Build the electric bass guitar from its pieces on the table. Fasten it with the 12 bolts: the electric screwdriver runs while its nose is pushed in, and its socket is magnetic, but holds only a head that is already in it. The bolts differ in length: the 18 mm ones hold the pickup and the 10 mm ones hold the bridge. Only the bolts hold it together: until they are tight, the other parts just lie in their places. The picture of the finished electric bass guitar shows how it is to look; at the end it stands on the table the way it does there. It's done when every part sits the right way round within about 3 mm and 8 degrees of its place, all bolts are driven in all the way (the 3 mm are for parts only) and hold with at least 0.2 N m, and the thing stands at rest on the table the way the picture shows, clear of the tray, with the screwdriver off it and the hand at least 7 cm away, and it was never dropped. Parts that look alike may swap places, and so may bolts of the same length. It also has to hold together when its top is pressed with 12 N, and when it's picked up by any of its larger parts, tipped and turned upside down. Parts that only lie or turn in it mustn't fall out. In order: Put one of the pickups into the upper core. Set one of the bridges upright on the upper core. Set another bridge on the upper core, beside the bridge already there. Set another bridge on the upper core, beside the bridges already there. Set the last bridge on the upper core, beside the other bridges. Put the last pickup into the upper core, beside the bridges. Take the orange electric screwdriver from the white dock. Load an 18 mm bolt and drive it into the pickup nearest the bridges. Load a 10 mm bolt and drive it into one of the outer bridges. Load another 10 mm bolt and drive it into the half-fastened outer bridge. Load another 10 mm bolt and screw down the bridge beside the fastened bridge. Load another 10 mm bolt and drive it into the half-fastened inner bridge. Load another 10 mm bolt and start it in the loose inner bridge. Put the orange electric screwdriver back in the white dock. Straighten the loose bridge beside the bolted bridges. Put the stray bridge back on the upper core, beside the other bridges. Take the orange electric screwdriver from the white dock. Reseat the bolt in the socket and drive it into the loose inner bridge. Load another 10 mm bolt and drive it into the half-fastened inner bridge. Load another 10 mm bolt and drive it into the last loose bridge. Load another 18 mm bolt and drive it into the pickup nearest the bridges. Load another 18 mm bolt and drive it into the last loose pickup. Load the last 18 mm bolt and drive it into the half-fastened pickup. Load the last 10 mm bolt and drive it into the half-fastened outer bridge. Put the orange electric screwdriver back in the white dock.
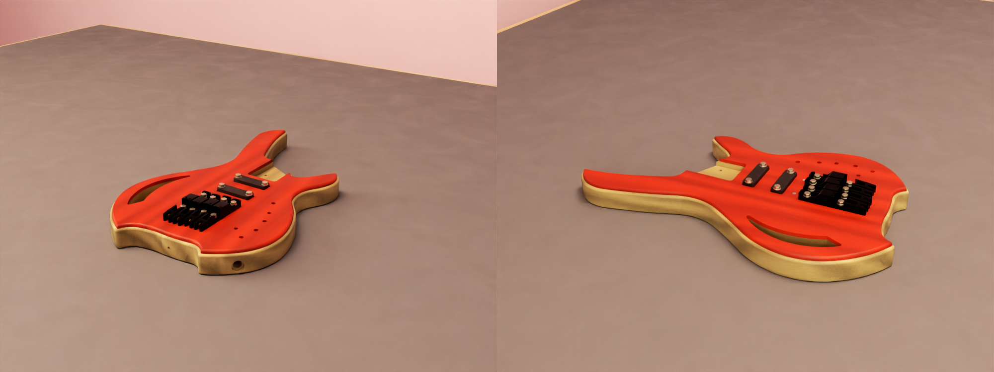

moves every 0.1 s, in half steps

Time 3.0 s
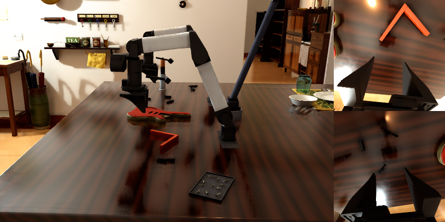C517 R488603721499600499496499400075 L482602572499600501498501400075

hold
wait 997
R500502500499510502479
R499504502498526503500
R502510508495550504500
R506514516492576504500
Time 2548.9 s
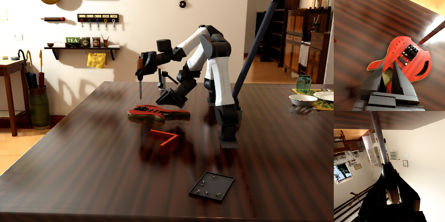C517 R466581651426514434567504426027 L492614637431571484476499597024

hold
hold
hold
hold
hold
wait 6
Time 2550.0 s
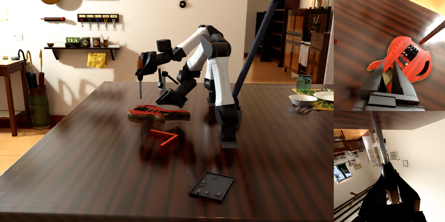C517 R466581651426514434567504426027 L492614637431571484476499597024

hold
hold
hold
hold
hold
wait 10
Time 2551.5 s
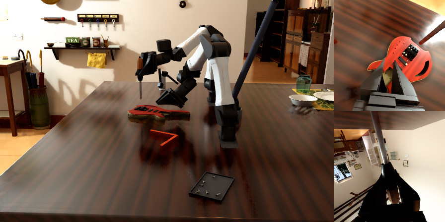C517 R466581651426514434567504426027 L492614637431571484476499597024

hold
hold
hold
hold
hold
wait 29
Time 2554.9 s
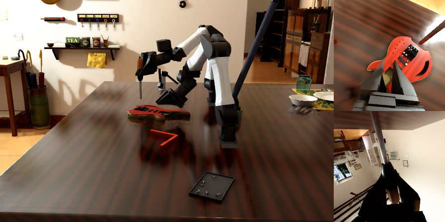C517 R466581651427514434567504426027 L492614637431571484476499597024

hold
hold
hold
hold
hold
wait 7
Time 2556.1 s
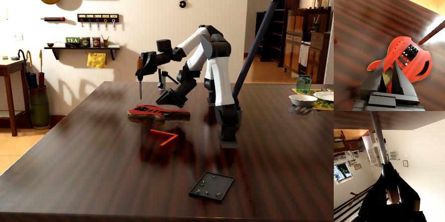C517 R466581651427514434567504426027 L492614637431571484476499597024

hold
hold
hold
hold
hold
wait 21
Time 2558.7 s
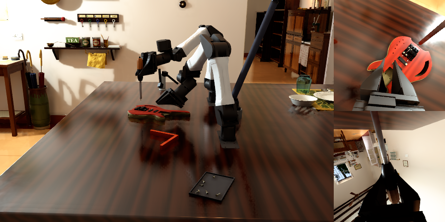C517 R466581651427514434567504426027 L492614637431571484476499597024

hold
hold
hold
hold
hold
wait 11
